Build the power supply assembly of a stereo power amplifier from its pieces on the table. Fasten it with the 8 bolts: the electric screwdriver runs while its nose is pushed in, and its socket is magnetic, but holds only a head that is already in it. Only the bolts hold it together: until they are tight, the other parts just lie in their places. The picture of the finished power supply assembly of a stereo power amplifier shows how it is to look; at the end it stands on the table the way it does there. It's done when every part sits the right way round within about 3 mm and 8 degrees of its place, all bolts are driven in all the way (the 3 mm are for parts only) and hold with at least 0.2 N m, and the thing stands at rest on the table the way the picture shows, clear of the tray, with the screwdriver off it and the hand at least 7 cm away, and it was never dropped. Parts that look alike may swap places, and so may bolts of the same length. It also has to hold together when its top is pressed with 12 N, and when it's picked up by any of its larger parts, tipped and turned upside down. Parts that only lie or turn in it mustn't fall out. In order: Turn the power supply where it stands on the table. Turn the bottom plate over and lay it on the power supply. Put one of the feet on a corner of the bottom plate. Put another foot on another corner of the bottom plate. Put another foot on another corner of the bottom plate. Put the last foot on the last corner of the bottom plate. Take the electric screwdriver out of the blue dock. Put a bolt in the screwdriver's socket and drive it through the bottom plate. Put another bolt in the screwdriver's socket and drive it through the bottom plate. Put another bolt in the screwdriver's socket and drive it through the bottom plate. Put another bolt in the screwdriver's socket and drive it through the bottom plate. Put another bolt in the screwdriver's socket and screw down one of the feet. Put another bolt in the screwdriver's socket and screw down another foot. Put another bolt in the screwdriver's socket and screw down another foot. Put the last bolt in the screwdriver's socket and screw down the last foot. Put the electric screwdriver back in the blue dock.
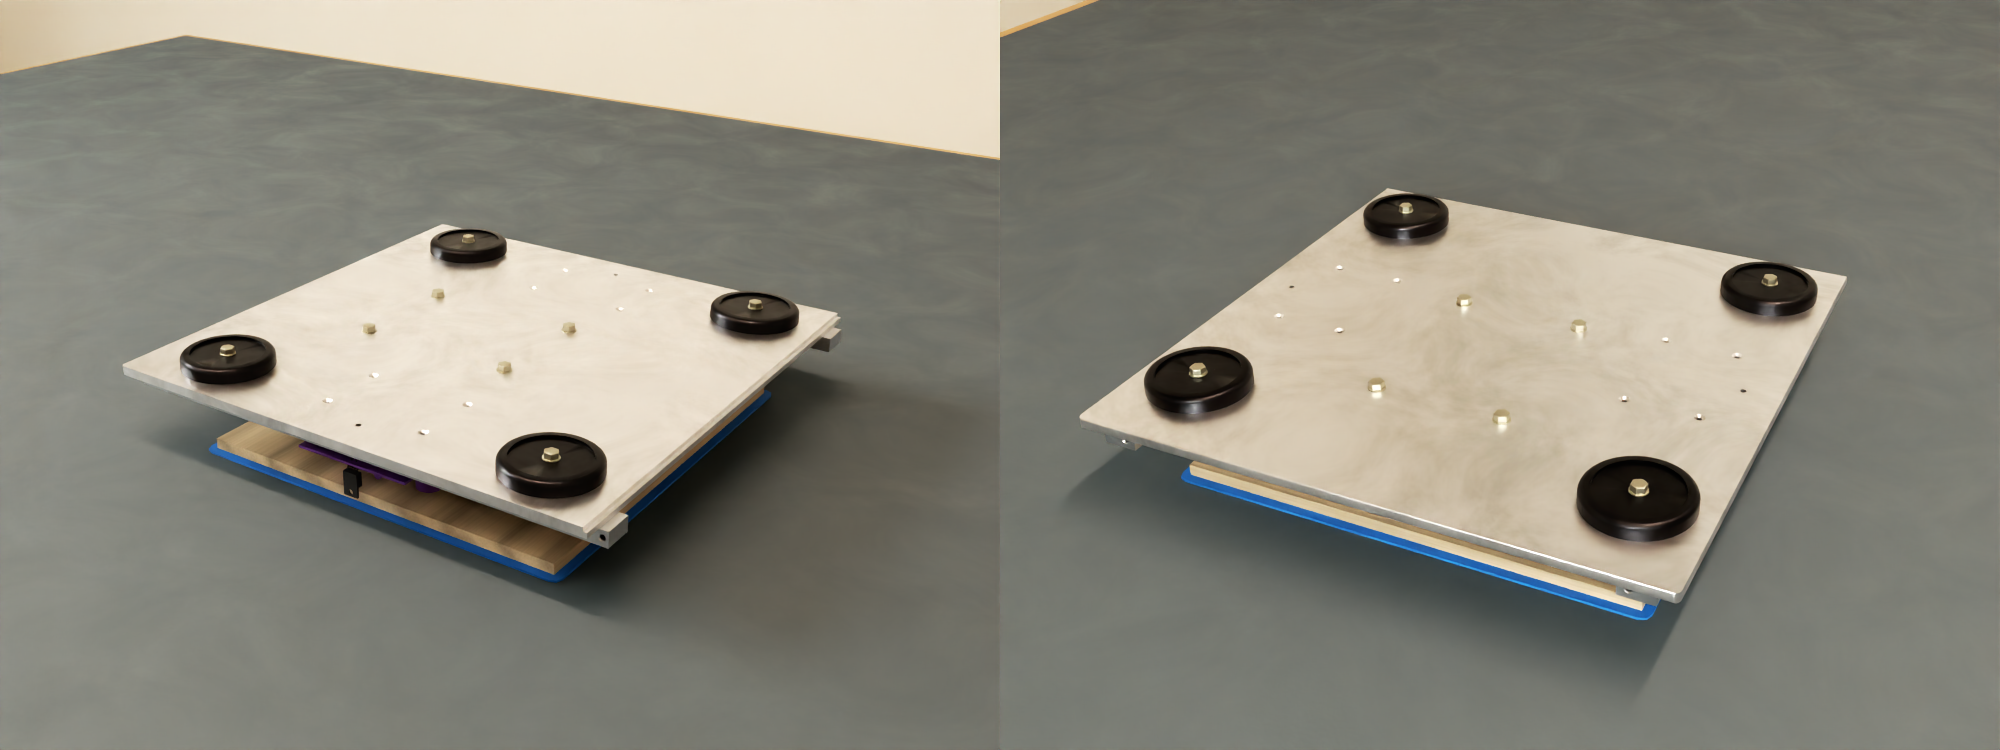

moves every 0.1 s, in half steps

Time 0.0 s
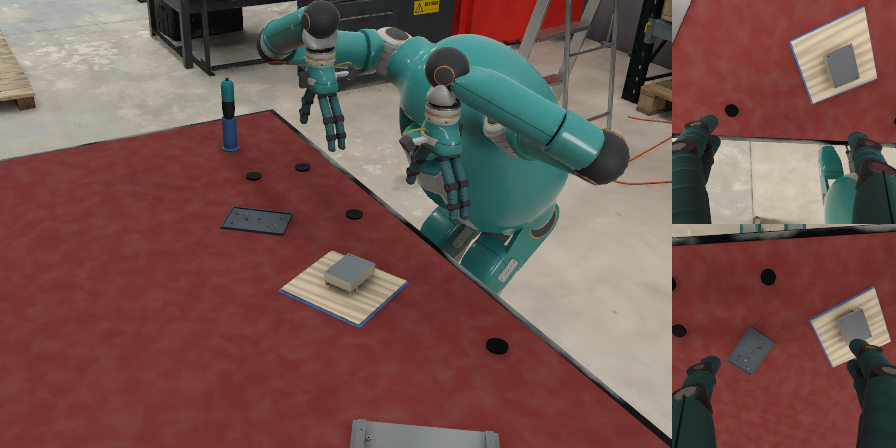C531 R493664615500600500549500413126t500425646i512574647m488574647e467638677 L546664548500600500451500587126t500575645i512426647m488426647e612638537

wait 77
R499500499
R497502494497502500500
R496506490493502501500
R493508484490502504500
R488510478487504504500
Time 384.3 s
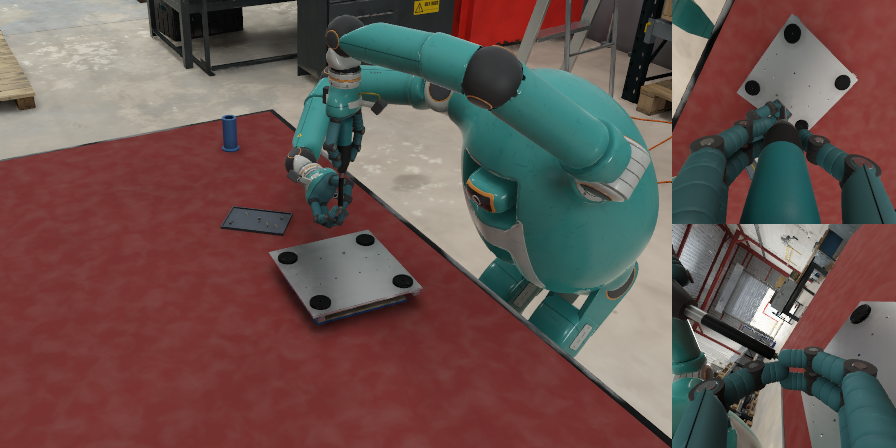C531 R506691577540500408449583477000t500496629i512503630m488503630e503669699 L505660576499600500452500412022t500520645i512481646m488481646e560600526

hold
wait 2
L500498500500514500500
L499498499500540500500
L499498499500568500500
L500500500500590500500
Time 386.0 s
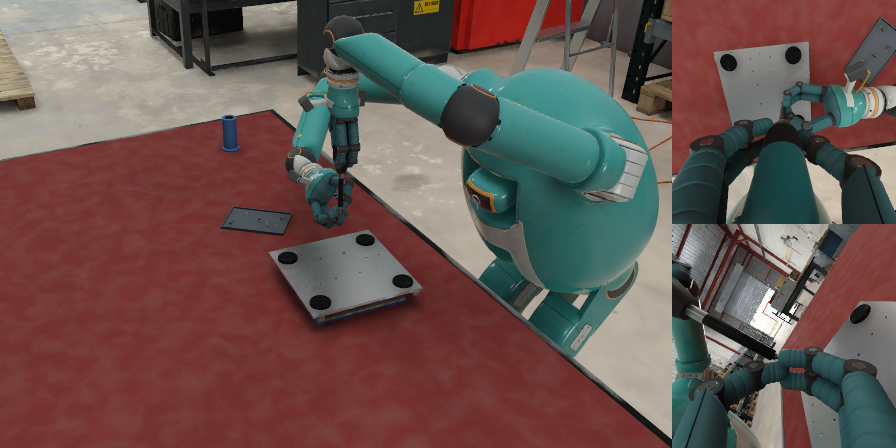C531 R506691577540500408449583477000t500496629i512503630m488503630e503668699 L504660577500600500481500598022t500520645i512481646m488481646e553615522

L501500499500590500500
L501502499500572500500
L501500499500548500500
L500498500499520499500
hold
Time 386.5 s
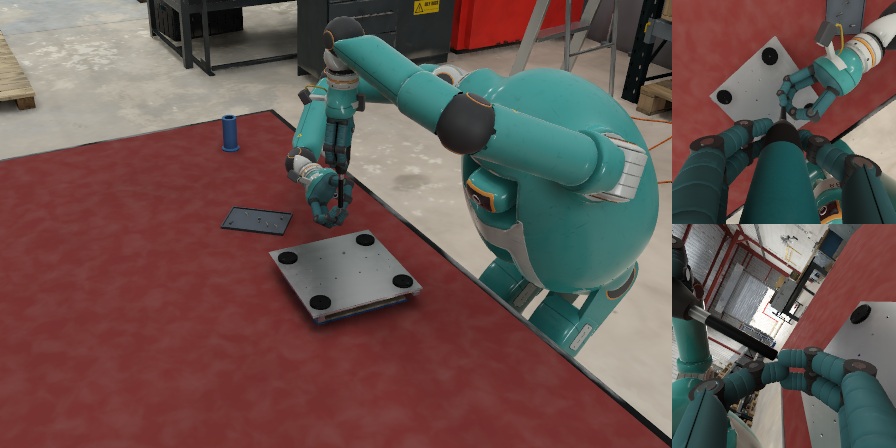C531 R506691577540500408449583477000t500496629i512503630m488503630e503668699 L504660577501600500528500596022t500520645i512481646m488481646e552618522

L500494500
L500494500
hold
Ri500498498
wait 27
Rt500501499i500500499m500499499
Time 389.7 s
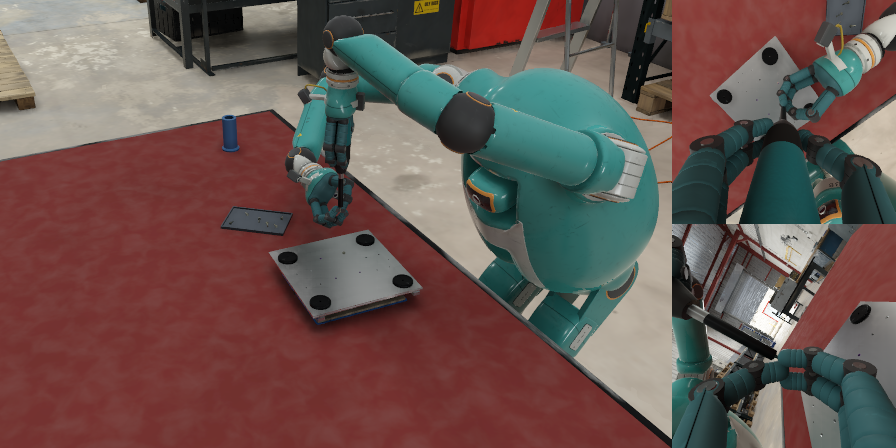C531 R506691577540500408449583477000t500496629i512503630m488503630e503668699 L504660577501600500528500596022t500520645i512481646m488481646e552618522

Rt500496500i500504500m500504500
Rt500492500i500508500m500508500
Ri500508500m500508500
Rt500494500i500506500
hold
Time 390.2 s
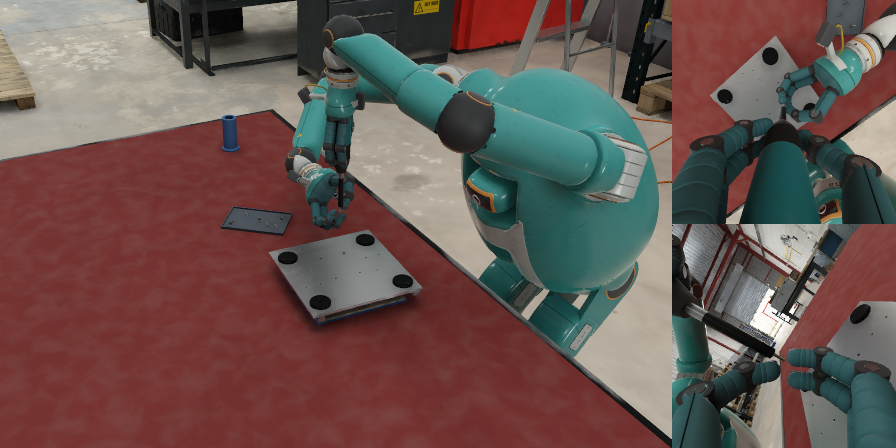C531 R506691577540500408449583477007t500487629i512511630m488511630e503668699 L504660577501600500528500596022t500520645i512481646m488480646e552618522

hold
hold
L500492500
L500484497
R498502504 L500482489500492500500
R497506511 L502486476501478501500
